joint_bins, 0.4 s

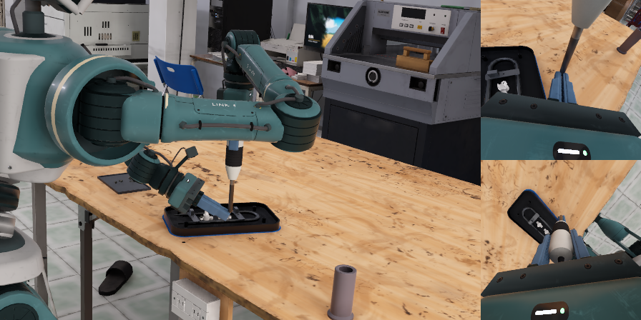R joints 86 34 -70 106 -88 108 -57, 426 -122 233, 1 1 -100, -78 -63 -1, 37. L joints 67 21 -107 112 -8 -46 -95, 416 -109 63, 58 -69 -43, -77 -64 0, 2. Torso joints 340. Base. Camera -485 -1133 592, 65 71 -28, 75 -66 6

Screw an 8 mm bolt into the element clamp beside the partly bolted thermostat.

128 130 128 130 128 127 185 0 128 128 128 128 128 128 128 7 128 128 128 128
